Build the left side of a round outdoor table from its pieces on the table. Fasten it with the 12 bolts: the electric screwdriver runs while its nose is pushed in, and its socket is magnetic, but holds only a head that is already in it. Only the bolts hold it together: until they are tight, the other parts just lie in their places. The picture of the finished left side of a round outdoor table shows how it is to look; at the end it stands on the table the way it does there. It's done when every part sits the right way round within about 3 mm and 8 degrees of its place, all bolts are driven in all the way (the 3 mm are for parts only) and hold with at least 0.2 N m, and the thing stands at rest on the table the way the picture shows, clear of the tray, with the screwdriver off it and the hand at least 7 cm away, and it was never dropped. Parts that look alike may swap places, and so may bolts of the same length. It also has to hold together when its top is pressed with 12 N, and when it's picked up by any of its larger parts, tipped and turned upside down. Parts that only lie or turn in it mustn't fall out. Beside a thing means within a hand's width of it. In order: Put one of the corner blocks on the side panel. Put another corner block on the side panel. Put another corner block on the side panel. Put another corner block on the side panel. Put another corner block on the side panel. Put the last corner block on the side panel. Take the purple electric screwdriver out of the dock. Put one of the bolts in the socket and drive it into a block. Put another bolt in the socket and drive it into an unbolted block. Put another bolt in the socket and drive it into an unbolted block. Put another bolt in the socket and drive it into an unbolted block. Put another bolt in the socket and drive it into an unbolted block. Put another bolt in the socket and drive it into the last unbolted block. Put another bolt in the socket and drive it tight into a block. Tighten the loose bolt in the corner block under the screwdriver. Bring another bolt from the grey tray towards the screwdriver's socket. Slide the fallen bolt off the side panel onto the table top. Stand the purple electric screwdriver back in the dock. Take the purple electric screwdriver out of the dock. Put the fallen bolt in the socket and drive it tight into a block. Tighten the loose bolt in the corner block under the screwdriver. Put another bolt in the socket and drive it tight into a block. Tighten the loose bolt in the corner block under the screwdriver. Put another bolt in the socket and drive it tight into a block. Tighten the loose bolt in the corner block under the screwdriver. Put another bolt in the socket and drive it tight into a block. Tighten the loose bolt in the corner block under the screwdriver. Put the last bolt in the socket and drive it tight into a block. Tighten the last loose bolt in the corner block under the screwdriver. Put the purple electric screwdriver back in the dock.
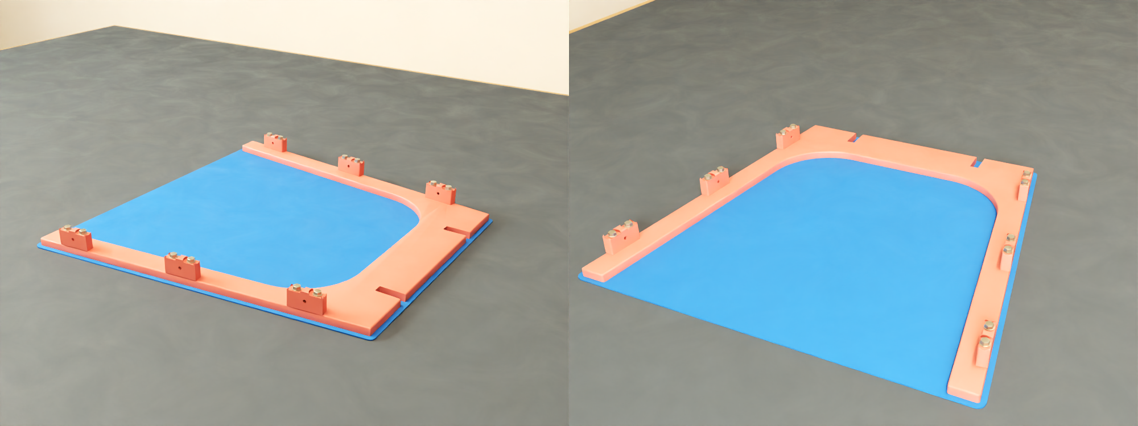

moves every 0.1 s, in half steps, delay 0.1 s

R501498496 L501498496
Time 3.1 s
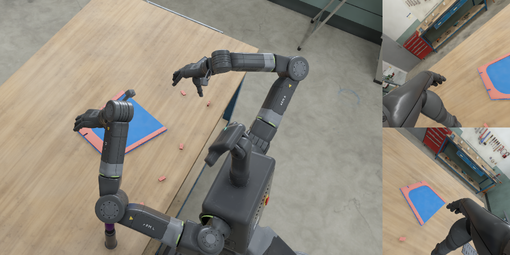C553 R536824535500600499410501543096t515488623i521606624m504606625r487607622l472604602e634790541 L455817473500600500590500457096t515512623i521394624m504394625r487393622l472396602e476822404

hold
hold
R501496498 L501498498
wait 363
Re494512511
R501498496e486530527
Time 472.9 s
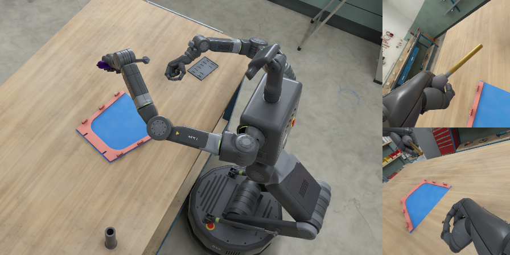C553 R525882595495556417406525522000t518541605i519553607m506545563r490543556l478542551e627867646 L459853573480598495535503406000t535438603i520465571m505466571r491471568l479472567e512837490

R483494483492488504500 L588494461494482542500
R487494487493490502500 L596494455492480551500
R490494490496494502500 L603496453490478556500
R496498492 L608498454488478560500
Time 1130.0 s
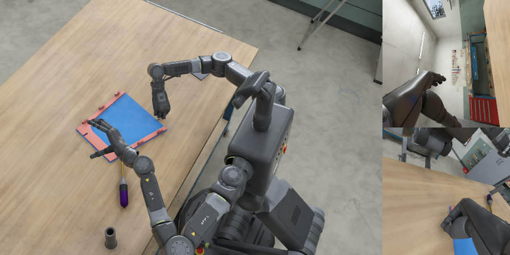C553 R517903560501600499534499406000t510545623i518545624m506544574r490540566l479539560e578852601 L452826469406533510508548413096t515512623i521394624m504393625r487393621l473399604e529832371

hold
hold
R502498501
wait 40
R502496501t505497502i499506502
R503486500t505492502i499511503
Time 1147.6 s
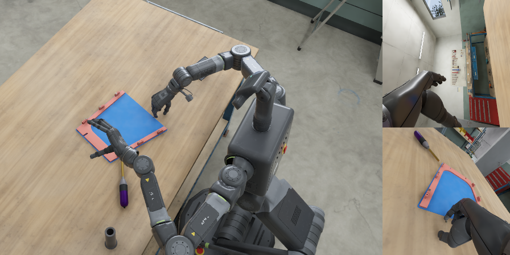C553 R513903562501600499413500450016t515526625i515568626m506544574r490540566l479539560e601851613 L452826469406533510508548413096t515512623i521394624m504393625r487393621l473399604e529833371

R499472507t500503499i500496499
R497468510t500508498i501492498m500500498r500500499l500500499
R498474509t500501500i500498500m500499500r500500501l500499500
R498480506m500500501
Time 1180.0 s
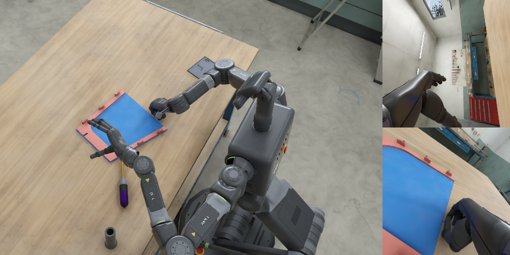C553 R508909562493600498432496573000t518544602i520550603m507543568r490541560l479540555e585863601 L452826469406533510508548413096t515512623i521394624m504393625r487393621l473399604e529832371

hold
hold
hold
hold
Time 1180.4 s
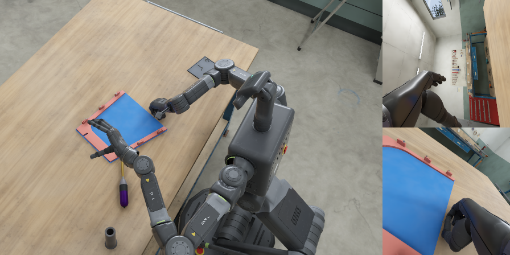C553 R508909562493600498432496573000t518544602i520550604m507543570r490541562l479540556e585863601 L452826469406533510508548413096t515512623i521394624m504393625r487393621l473399604e529832371

hold
hold
hold
R504508501i500501501
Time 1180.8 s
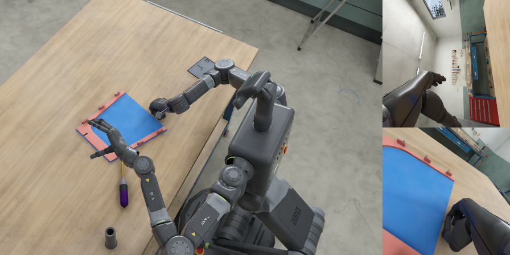C553 R508909562493600498432496573000t518544603i520550604m507543570r490541562l479540556e585863601 L452826469406533510508548413096t515512623i521394624m504393625r487393621l473399604e529832371

R503500503t500500501i500500501
R503496503t500499500i500501500
R503494503t500498500i500501500
Rt500496500i500504500
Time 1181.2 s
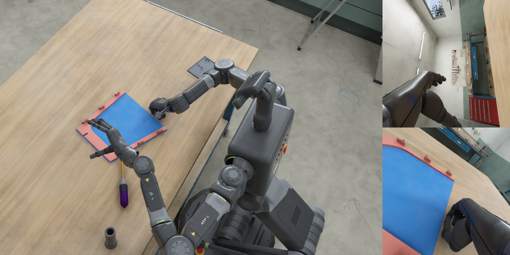C553 R508909562494600498432497573000t518544603i520550604m507543570r490541562l479540556e585863601 L452826469406533510508548413096t515512623i521394624m504393625r487393621l473399604e529832371

Rt500495502i499505502m500500502r500500501l500500501
Rt500495503i499506503m500500503r500499503l500499502
Rt500495503i499505503l500499503
Rt500495502i499505502m499500502
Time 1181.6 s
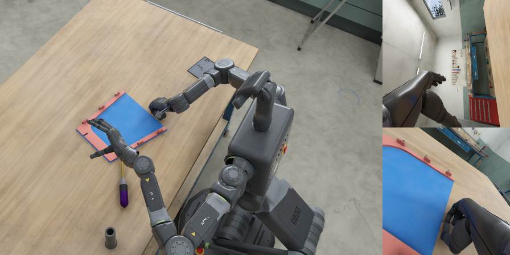C553 R508909562494600498432497573000t518538605i519556606m507543572r490540564l479539558e585863601 L452825469406533510508548413096t515512623i521394624m504393625r487393621l473399604e529832371

hold
Rt499496501r500500501
Rt500497501
Rt500497501
hold
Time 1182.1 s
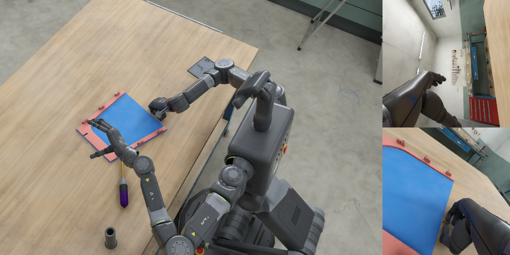C553 R508908562494600498432497573003t518534606i518560607m506543573r490540566l479539559e585863601 L452826469406533510508548413096t515512623i521394624m504393625r487393621l473399604e529832371

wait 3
Rt500498502i499501501
hold
R503498500
R503492500
R503480503t500499501m500500501
R506466508t500503498i500496498m500501500r500500499
R513458513t500507496i501493496m500500497r500500497l500500498e509474515
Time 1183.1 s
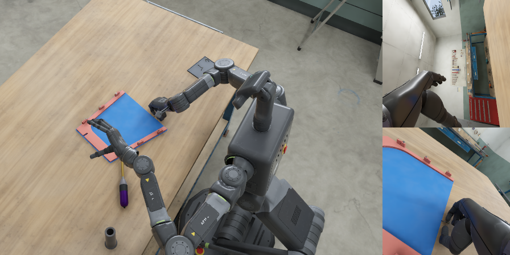C553 R508907562494600498432497573005t517532607i518561608m506543574r490540566l479539559e584862601 L452826469406533510508548413096t515512623i521394624m504393625r487393621l473399604e529832371

R517462514t501509496i502492496l501500497
R516470515m500500497r500500497
R514482511t500497503i499504503m500500502r500500502l500500502
R509488508t499495502r500500502l500500502
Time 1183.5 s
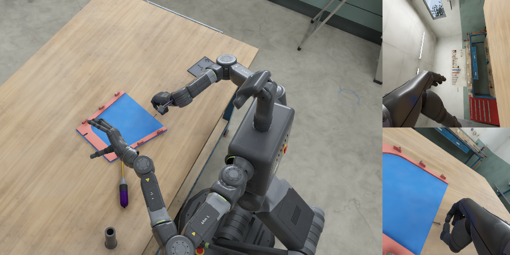C553 R510900565494600498432497573000t518540603i520554605m506543571r490540563l479539557e586858604 L452825469406533510508548413096t515512623i521394624m504393625r487393621l473399604e530832371

R506492502t499495503
R503494503m500500502r500500501l500500501
hold
Rt500499500
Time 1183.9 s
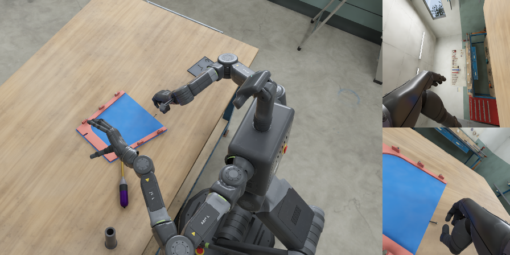C553 R511899566494600498432497573001t517535607i518559608m506543573r490540565l479539559e587858605 L452826469406533510508548413096t515512623i521394624m504393625r487393621l473399604e530832371

hold
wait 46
R498502499500494500500
R494512495500488500500
R488520493500484500500
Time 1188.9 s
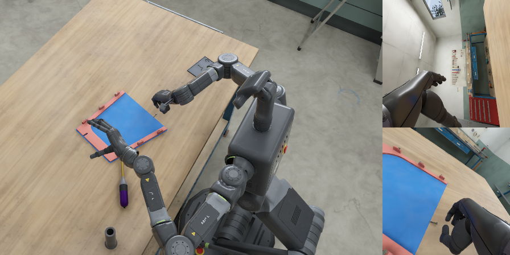C553 R511899566494600498430497571002t517535606i518559608m506543574r490540566l479539559e587858605 L452826469406533510508548413096t515512623i521394624m504393625r487393621l473399604e530832371

R486524491500480500500
R488520493499482502500
R494514495499486502500
R497508497
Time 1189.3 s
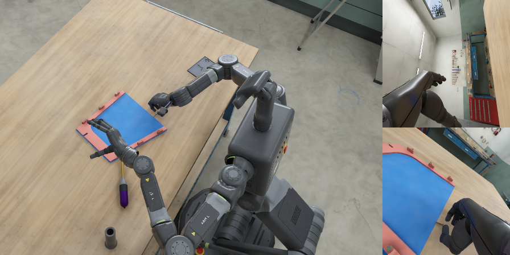C553 R508904564494600497422497562002t517535606i518559608m506543574r490540566l479539559e588859604 L452826469406533510508548413096t515512623i521394624m504393625r487393621l473399604e530832371

R498504499500496500500
R500504497
R501506498
R502510501
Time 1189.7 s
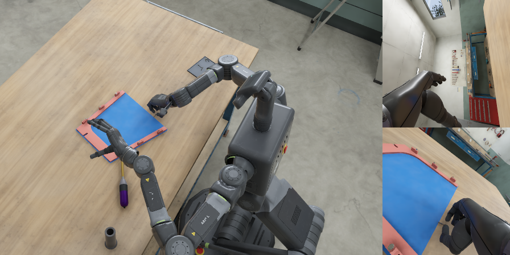C553 R507905563495600497420497560002t517535606i518559608m506543574r490540566l479539559e588860604 L452826469406533510508548413096t515512623i521394624m504393625r487393621l473399604e530832371

R502510501
R502510501
R503510500
R503512500
